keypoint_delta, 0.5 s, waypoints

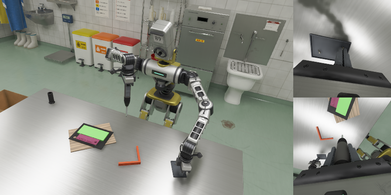R -63 619 1018, 0 100 0, -28 0 96, 38. L 285 971 745, -2 100 0, 4 0 -100, 2. Base. Camera 986, 5 53 84, 100 -9 0

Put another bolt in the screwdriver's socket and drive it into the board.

R500499500497499509504499490 L500502500500500505500500496 B500500500
